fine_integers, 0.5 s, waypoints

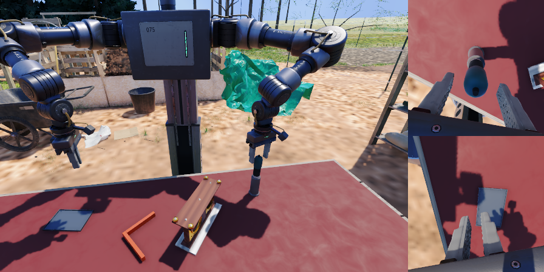R 470 -301 238, 0 0 -100, 95 31 0, 16. L 356 377 194, 0 0 -100, 51 -86 0, 62. Base. Camera 1036 199 665, -88 -5 -48, -5 100 -2
46999,-30101,23841,18482,25357,-13,1588,35608,37662,19391,30276,8366,-49,6229,0,0,0

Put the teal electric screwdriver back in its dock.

47008,-30103,23840,18480,25357,-10,1589,35644,37534,24260,30275,8369,-52,6229,0,-7,1
